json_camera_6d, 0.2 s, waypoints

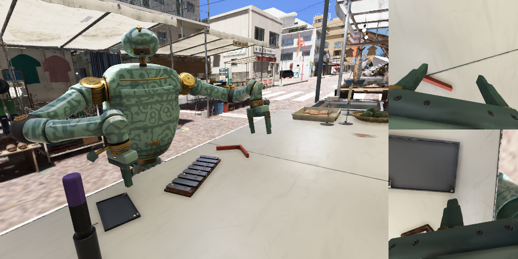R -224 181 681, 11 95 31, -78 -11 61, 0. L 323 8 975, 17 98 8, 38 1 -93, 105. Base. Camera 374, -5 -97 -25
{"right": {"position": [-0.224, 0.181, 0.681], "rotation": [-0.612, 0.306, -0.729, -0.783, -0.109, 0.612], "gripper": 0.000}, "left": {"position": [0.323, 0.008, 0.975], "rotation": [0.911, -0.186, 0.369, 0.377, 0.009, -0.926], "gripper": 0.105}, "base": [0.000, 0.000, 0.000]}

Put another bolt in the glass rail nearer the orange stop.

{"right": {"position": [-0.228, 0.190, 0.681], "rotation": [-0.612, 0.303, -0.730, -0.784, -0.112, 0.611], "gripper": 0.000}, "left": {"position": [0.324, 0.009, 0.974], "rotation": [0.911, -0.187, 0.367, 0.375, 0.011, -0.927], "gripper": 0.105}, "base": [0.000, 0.000, 0.000]}
